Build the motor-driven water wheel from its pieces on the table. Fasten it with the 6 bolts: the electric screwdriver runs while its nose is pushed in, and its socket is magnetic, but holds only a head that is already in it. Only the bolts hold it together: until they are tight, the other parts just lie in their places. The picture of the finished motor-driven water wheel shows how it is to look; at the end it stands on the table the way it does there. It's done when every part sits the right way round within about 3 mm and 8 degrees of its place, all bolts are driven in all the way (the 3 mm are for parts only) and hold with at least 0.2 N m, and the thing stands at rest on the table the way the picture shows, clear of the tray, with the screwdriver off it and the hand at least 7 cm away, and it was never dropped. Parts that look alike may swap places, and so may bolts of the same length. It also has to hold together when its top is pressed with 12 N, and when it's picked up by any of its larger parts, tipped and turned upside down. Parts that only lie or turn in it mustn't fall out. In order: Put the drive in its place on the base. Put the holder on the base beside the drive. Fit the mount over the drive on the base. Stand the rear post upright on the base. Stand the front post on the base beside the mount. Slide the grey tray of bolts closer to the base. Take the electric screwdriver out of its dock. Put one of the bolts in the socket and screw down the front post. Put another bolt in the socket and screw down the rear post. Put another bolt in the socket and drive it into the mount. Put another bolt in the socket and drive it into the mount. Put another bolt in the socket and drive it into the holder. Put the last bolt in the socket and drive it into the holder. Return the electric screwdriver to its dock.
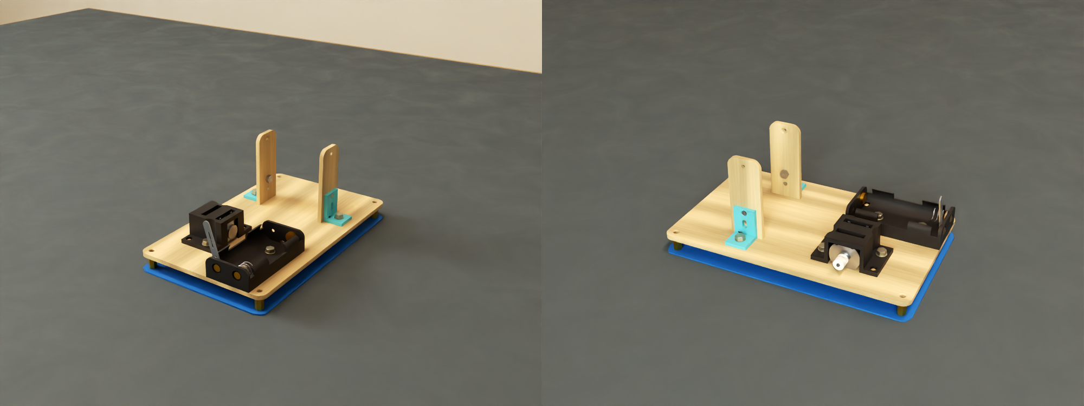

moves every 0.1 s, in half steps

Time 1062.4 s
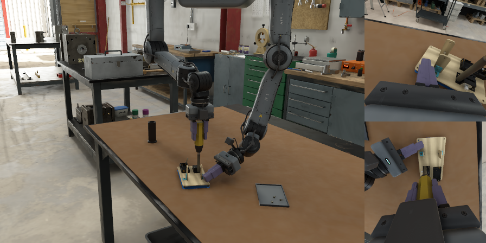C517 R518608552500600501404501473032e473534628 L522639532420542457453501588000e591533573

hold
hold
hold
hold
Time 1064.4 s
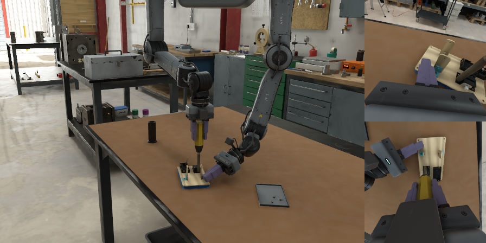C517 R518608552500600501404500473032e473534628 L522639532420542457453501588000e591533573

hold
hold
hold
hold
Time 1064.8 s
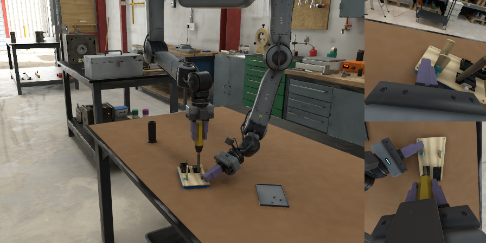C517 R518608552500600501404500473032e473534628 L522639532420542457453501588000e591533573

R499506503
R501502502
R499496503
R500488504
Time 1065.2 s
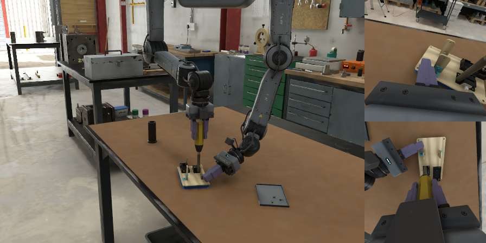C517 R518607552500600501404500473032e472534628 L522639532420542457453501588000e591533573

R499478503
R499462498
R496454495500504500500 L506508504
R488448496500508500500 L507504506
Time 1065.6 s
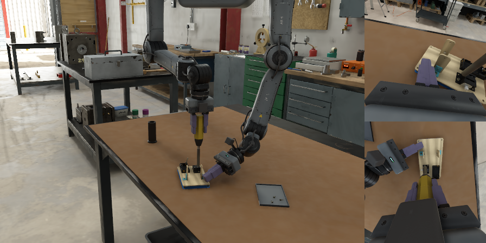C517 R517600552501600500403500474032e472534630 L522639532420543458453501588000e592533573

R470450494500516500500 L511492506
R450456491501526497500 L515476507501500497514
R430462486501536497500 L525468503504498494510
R418470487500544500500 L538470498511498489500
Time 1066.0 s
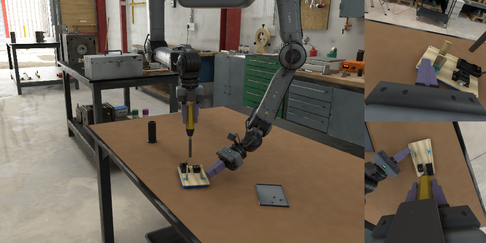C517 R507590550502600500400502493032e474534635 L526635534422546458453500588000e606531569

R418478488501542502500 L556486485523496481500
R428482491501538502500 L573504472534492470500
R448488494499528503500 L586514461540488463500
R467492498500516504500 L593518458542484458500
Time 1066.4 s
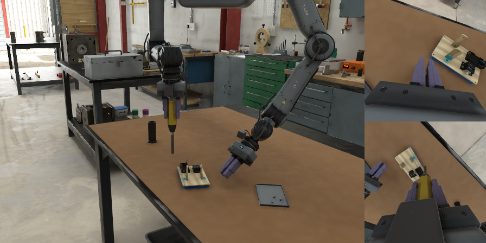C517 R492586548501600499402501520032e473533637 L539634530433566465448492585010e625521557

R485496499501508502500 L596518459542482454500
R496498500 L598512460542482452500
L601506457541480450500
L601502455539478451500
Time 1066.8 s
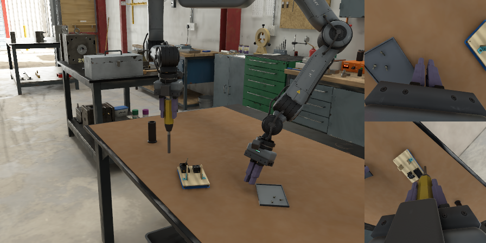C517 R489585548500600499403500525032e472533637 L563637519470594486431489571010e631513545

L589502459532478454500
L577506466527482458500
L554514479521488471500
L531518486513492482500
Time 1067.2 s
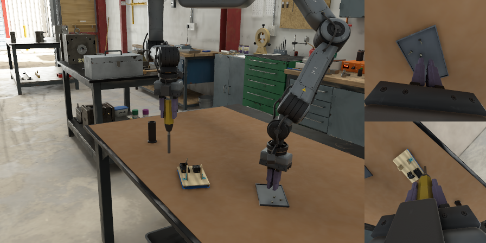C517 R489585548500600499403500525032e472533637 L579638512498600502421497561010e623512538

L516520496
L504516500501498497500
L501508502
hold
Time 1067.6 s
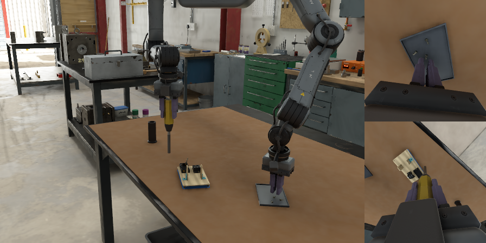C517 R489585548500600499403500525032e472533637 L582641511504600506419500558010e619514537

hold
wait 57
L500502500
L501504502
L501506504
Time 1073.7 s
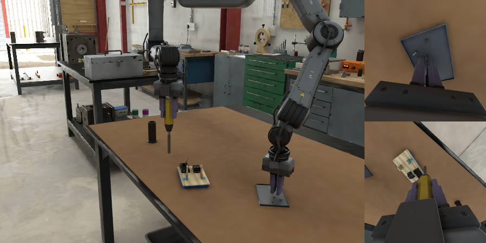C517 R489585548500600499403500525032e472533637 L583642512504600506419500558010e619514537

L501510504
L501514502
L500514500
L500510500
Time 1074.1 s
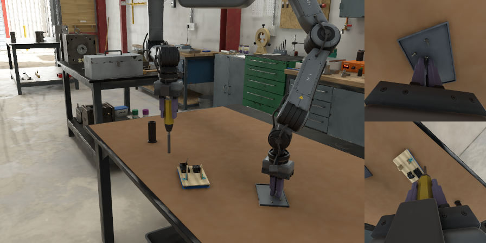C517 R489585548500600499403500525032e472533637 L583645512504600506419500558010e617515538

L502506499
L500504500
hold
L500504500500500500490
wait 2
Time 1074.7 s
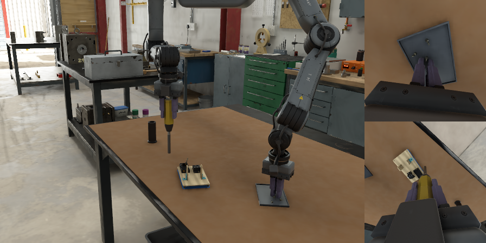C517 R489586548500600499403500525032e472533637 L583645512503600505419500559008e616516538

hold
hold
hold
hold
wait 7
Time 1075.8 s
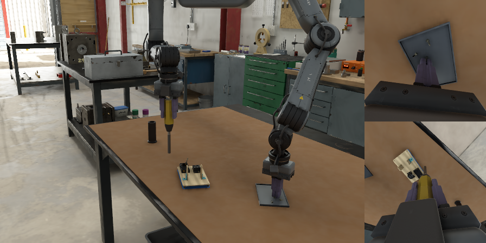C517 R489585548500600499403500525032e472533637 L583645512504600505419500558002e617516538

hold
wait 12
R503498501 L499500503
R507498502 L499494503
R517496500 L497482503
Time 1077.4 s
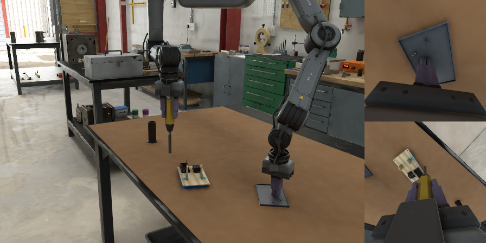C517 R490585548500600499403500525032e472533637 L583645512503600506419500559002e617515538

R530494499501500497500 L493470505500502504500
R540496499 L482470513497508514500
R546496502 L466480528493516526500
R546494504499500498500 L446492542490522540500
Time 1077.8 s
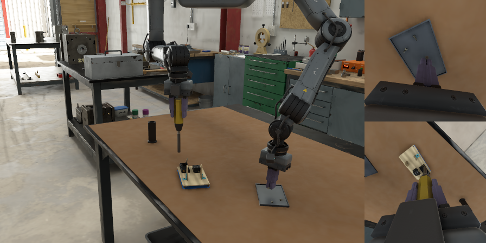C517 R500585548501600500403501525032e472534635 L577639517489599502425491566002e626512539

R547496506 L428500553483526551500
R549498505 L424500559478528555500
R548498503 L423498557475530557500
R548496501 L425494555471528558500
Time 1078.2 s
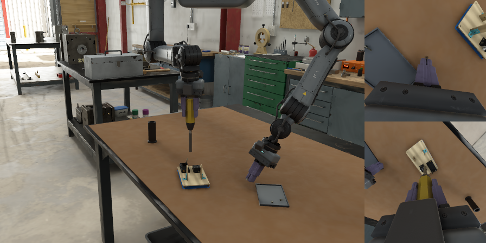C517 R510584549502600500403502525032e472534632 L560638529450586494449476583002e632513547

R548496503 L423488557468526557500
R549496505 L421484562465524554500
R547496506 L423482562461520554500
R548498507 L429478559460516552500
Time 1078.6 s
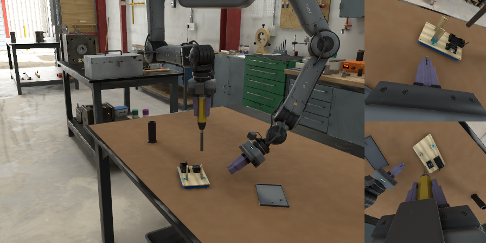C517 R521584550502600500403502525032e474534629 L544634542418556485473485595002e627521559

R548500507500500500500 L433474555461514549500
R545500506501500502500 L446472544468510540500
R540498504 L463474533477506528500
R532498500 L482478520485502516500
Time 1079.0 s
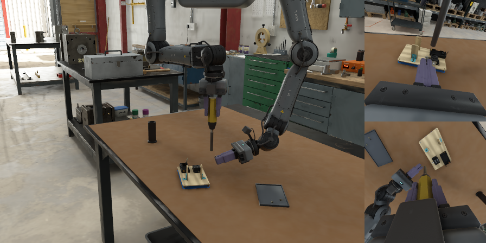C517 R529584552501600500403501525032e476534624 L534629551406530482481499598002e614529571

R522500502500500500500 L492486507
R511498502 L498492501499500503500
hold
hold
hold
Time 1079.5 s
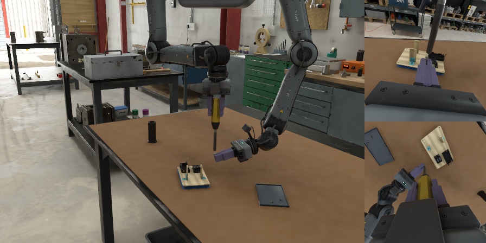C517 R533584552501600500403501525032e476534623 L533627552405526482481501598002e614530572

hold
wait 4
R500500500501500502500
hold
hold
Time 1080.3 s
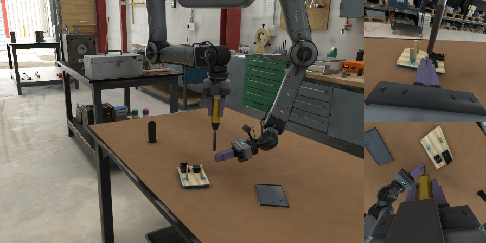C517 R533585552500600500403500525032e476534622 L533627552405526482481501598002e614530572

L500498500
hold
hold
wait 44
R501502497
